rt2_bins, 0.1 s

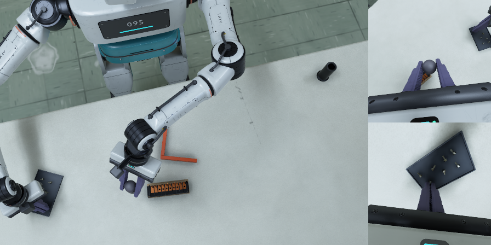R 562 -447 19, 16 7 -99, -36 93 0, 3. L 591 -117 230, 35 -29 -89, -62 -78 1, 35. Base. Camera 727 7 1278, -27 7 -96, 22 97 1

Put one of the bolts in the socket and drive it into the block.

0 128 132 133 132 129 123 255 128 128 128 128 128 128 203 128 128 128
